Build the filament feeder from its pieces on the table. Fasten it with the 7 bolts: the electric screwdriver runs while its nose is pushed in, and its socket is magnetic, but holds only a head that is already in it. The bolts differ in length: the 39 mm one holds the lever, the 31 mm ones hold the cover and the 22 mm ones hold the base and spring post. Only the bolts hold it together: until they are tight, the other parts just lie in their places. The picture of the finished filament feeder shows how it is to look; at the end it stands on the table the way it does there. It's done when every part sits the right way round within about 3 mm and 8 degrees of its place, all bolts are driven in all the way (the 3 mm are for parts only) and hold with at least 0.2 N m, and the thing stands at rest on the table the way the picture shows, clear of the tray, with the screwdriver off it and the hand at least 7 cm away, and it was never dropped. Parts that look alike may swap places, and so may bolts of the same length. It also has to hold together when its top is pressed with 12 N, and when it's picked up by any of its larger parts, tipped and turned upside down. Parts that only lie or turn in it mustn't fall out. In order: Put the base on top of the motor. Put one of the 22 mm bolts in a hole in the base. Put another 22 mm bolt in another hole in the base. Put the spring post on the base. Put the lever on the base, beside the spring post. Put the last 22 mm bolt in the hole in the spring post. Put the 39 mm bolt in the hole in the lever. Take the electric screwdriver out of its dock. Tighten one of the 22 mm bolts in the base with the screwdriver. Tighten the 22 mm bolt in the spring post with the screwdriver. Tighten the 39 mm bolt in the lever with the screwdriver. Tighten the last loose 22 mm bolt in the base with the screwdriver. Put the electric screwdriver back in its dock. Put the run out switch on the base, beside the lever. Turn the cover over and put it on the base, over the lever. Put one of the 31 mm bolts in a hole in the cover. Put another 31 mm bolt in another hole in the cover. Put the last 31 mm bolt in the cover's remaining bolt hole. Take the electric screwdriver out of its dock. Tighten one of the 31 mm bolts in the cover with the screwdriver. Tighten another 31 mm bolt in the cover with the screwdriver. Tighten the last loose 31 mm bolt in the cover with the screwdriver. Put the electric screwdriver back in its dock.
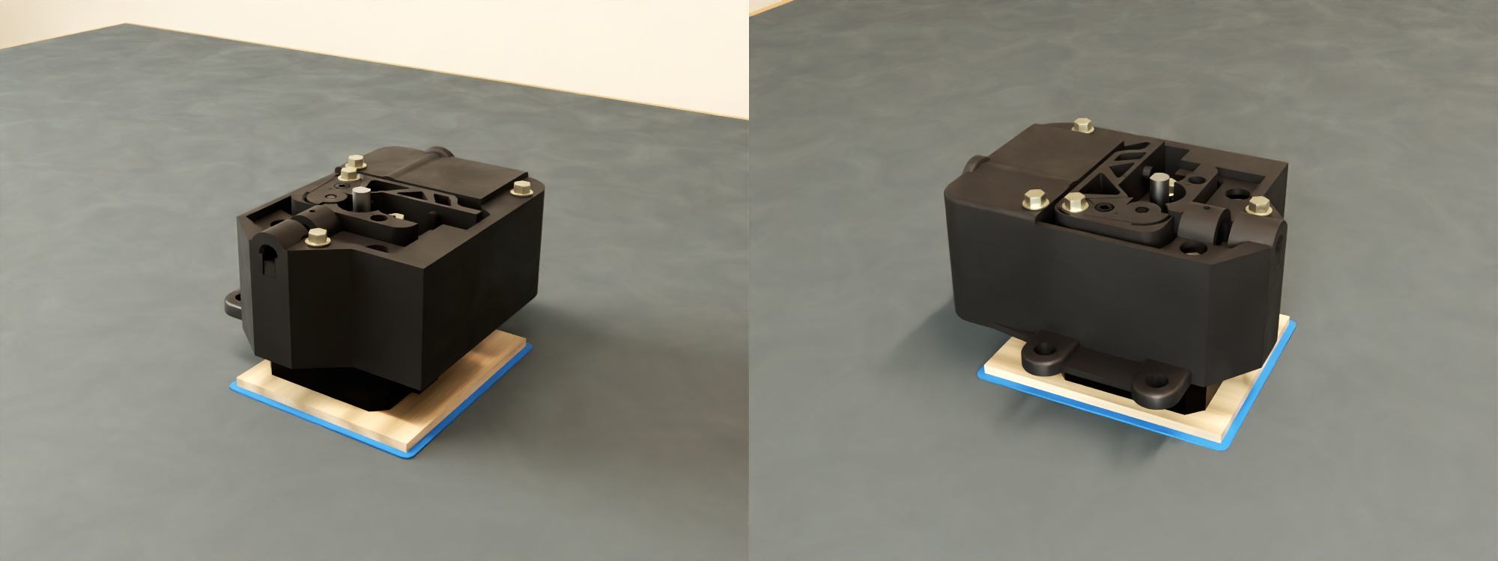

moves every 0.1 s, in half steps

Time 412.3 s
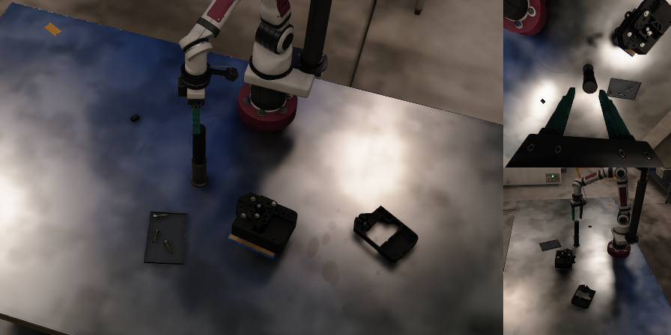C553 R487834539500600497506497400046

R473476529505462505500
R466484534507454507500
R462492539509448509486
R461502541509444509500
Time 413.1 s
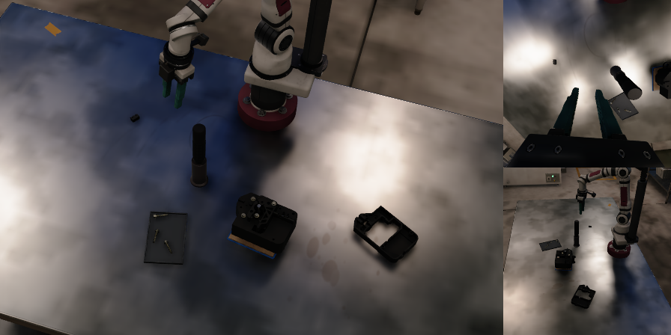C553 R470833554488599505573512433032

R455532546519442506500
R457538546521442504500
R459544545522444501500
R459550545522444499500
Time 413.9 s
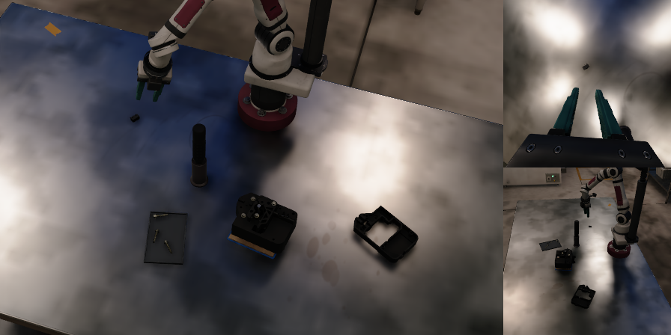C553 R452854573478595522597519515032

R463578543525448491500
R465586541525452491500
R468586534523458491500
R475578529519464494500
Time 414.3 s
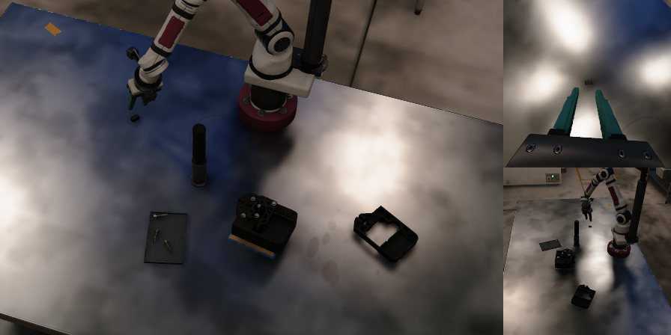C553 R444872582476592531586505551032

R482562520513474494500
R490544513508484497500
R495526507504490500500
R498512502
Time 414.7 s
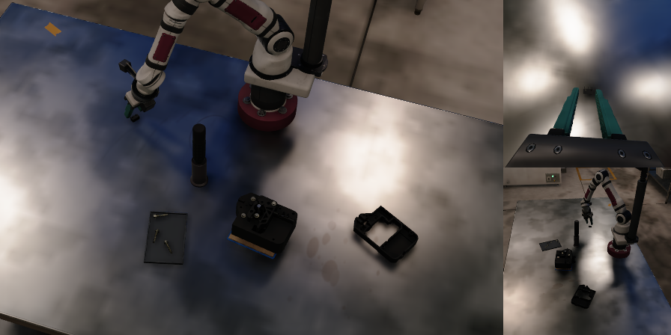C553 R442883585474590534578499562032

hold
hold
hold
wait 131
R500504502
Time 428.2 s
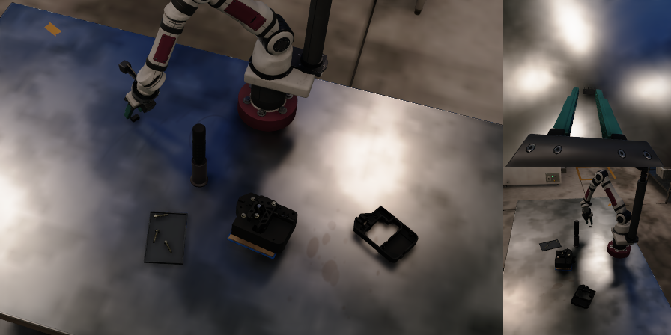C553 R442883585474590534578499563032

R500510502500498500500
R500516504500496500500
R499520506500496500500
R499522506
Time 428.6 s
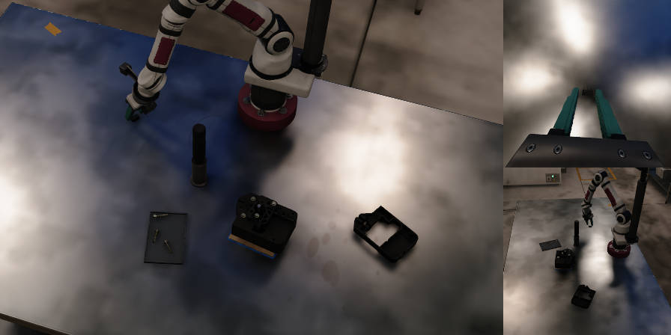C553 R442886586473590533577499564032

R499522506500498500500
R497516504500498500500
R496510502
hold
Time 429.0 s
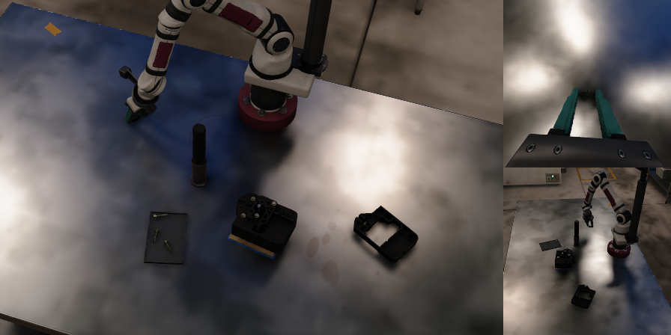C553 R441890587473590533576499565032

hold
R500500500500500500468
hold
hold
hold
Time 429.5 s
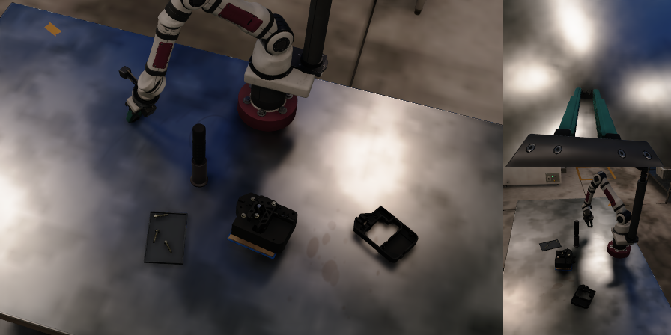C553 R441890587473590533576499565022

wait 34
R500498500
R500494500
R500486496
R502474486496502500500
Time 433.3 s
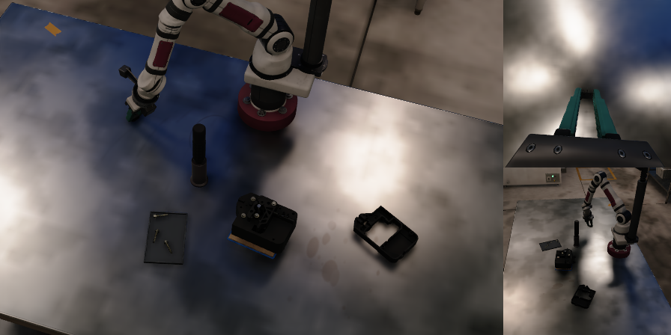C553 R441888587473590533576499565022

R505464471494506501500
R508456451490510499500
R512452432486514498500
R518454417482518498500
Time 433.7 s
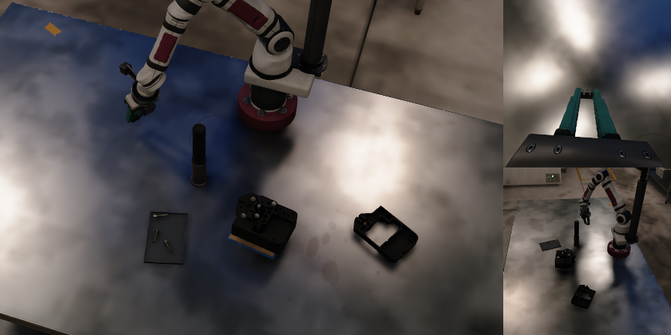C553 R443879577475592528580503560022

R525458406479520496500
R530462402479522494500
R534466401481522492500
R540470402483522490500
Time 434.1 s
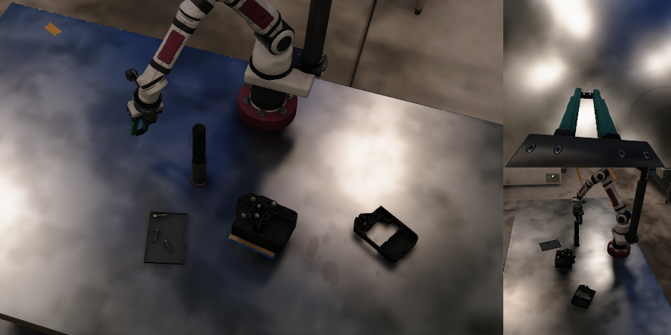C553 R449870556481596519589508545022

R549472403485524490500
R555474407487524490500
R558478410488524487500
R562480416492526487500
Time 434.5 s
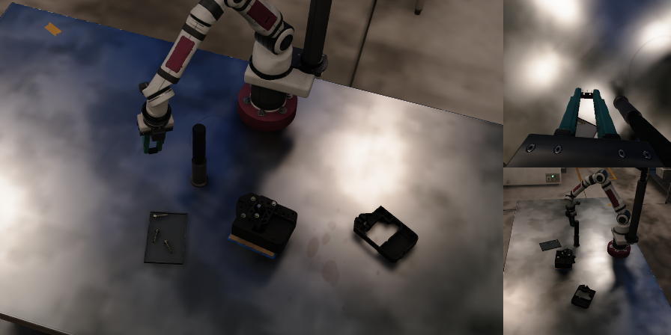C553 R461864537491599513596505529022

R569482419494526487500
R575484422496526486500
R578486426498524486500
R584488431503524488500
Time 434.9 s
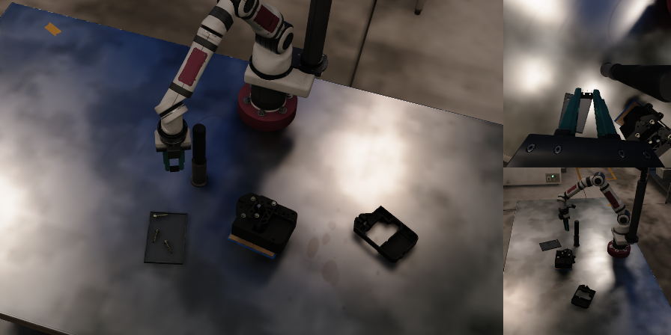C553 R476860520502599512599497510022

R589490437505526489500
R590492443507526489500
R594494446509526489500
R597496452511524491500
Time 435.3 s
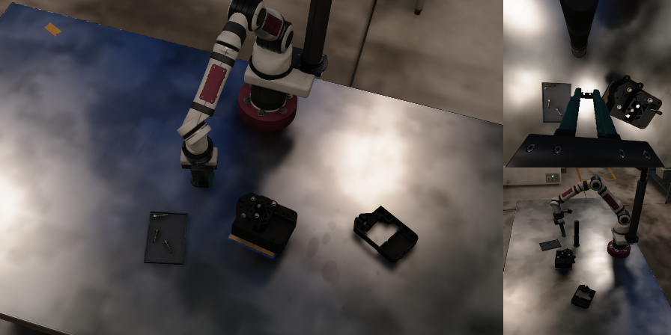C553 R496858508511598517599490491022

R600498458513524492500
R603502465515524494500
R605504471516524496500
R606508475518522498500
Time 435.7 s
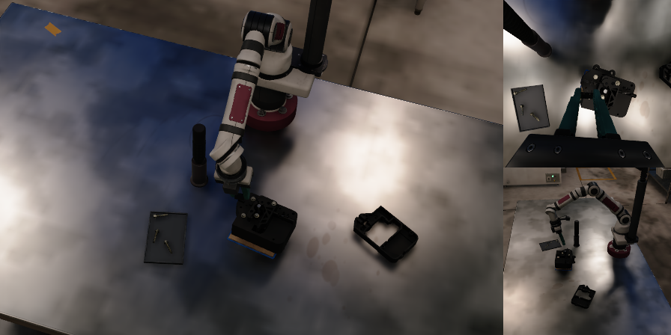C553 R518858501517595525596490473022

R604512481520522500500
R595520488518520502500
R582528492514516502500
R560530495512512501500
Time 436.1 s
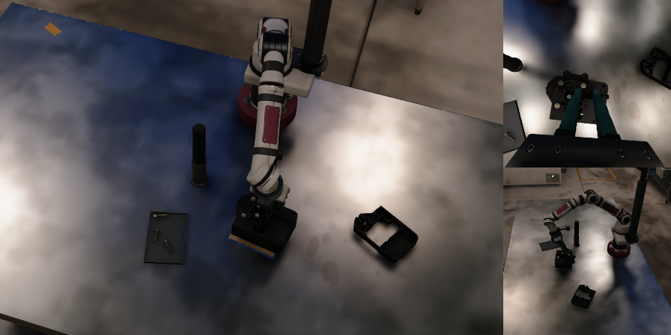C553 R539862498520591535591496460022

R540526497508510501500
R520520500
R506514499
hold
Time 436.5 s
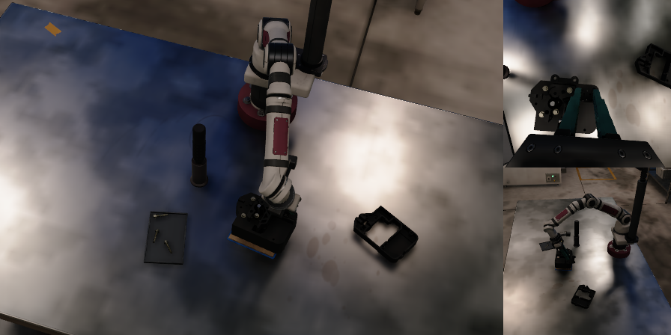C553 R544867498521590538590498456022

hold
R500500500
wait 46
R500502498
R500504498
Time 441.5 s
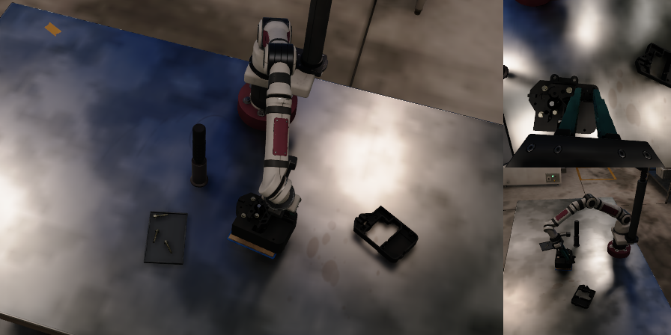C553 R544867498521590538590498456022

R500506500
R500506502
R500506500
R500506500
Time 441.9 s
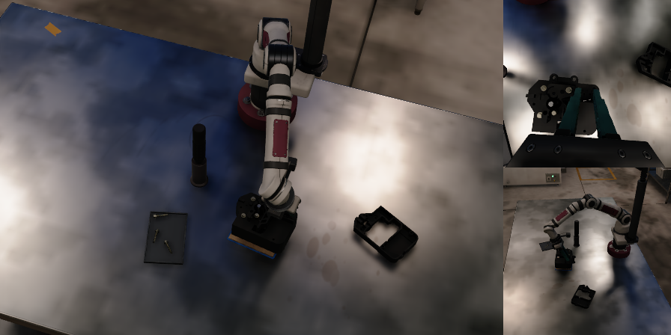C553 R544868498521590538590498456022

R500506500
R500504500
R498504500
R500506500
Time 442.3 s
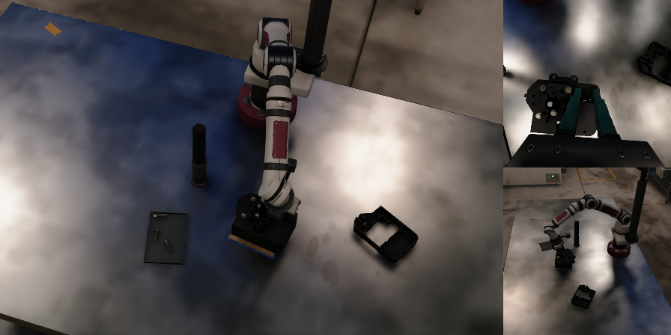C553 R544869498521590538590498456022

R500506500
hold
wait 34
R500502500500500502515
R500502500500500502506
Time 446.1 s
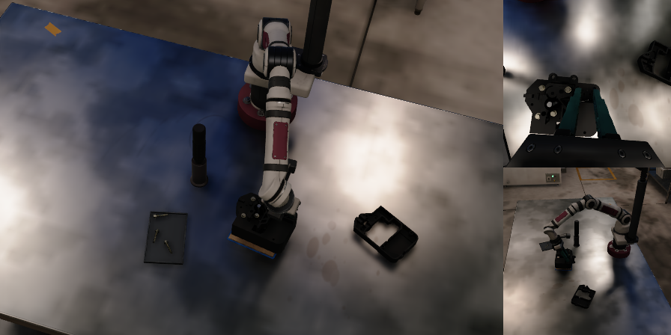C553 R544870498520590538590498456022

hold
hold
hold
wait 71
R500498500
